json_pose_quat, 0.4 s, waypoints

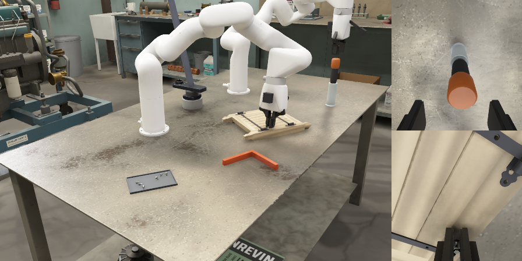R 480 -98 60, -1 -15 -99, 100 -5 0, 6. L 556 384 271, 0 0 -100, -2 -100 0, 62. Camera 1088 -1303 596, -58 71 -39, 78 62 -3
{"right": {"position": [0.480, -0.098, 0.060], "rotation": [0.051, 0.722, 0.688, -0.053], "gripper": 0.006}, "left": {"position": [0.556, 0.384, 0.271], "rotation": [0.002, 1.000, -0.009, 0.000], "gripper": 0.062}}

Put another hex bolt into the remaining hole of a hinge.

{"right": {"position": [0.481, -0.098, 0.056], "rotation": [0.047, 0.722, 0.688, -0.049], "gripper": 0.000}, "left": {"rotation": [-0.001, 1.000, -0.015, 0.000]}}
